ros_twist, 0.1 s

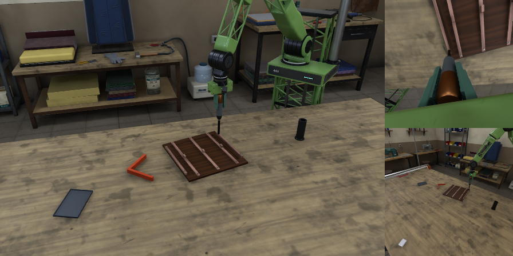R 816 -73 168, 1 2 -100, 88 -48 0, 30. Base. Camera 2019 680 874, -69 -53 -50, -60 80 -1

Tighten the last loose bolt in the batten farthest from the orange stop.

twist: {linear: {x: 0.001, y: 0.016, z: 0.011}, angular: {x: -0.09, y: 0.01, z: 0.00}}
gripper: {position: 0.020}
cmd_vel: {linear: {x: 0.000, y: 0.000}, angular: {z: 0.00}}
